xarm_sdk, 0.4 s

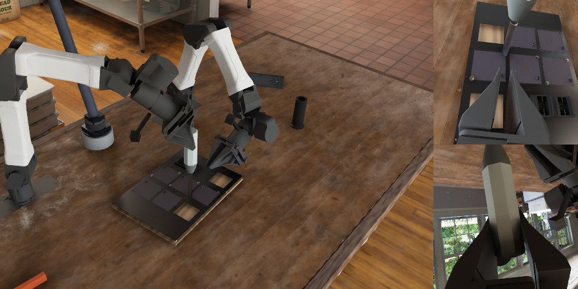R 406 8 201, 59 52 -62, -67 75 -1, 34. L 407 85 85, 0 -86 -50, -100 0 0, 12. Camera 1034 -653 883, -51 62 -60, 75 66 4
right.set_servo_cartesian([406.3, 7.7, 200.7, -179.4, 52.0, -137.7])
right.set_gripper_position(383)
left.set_servo_cartesian([407.1, 84.8, 85.2, -179.8, -59.8, -90.1])
left.set_gripper_position(134)

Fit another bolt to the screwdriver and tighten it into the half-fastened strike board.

right.set_servo_cartesian([405.9, 8.0, 200.7, -179.2, 52.0, -137.2])
right.set_gripper_position(270)
left.set_servo_cartesian([406.9, 85.0, 85.0, -180.0, -59.8, -89.9])
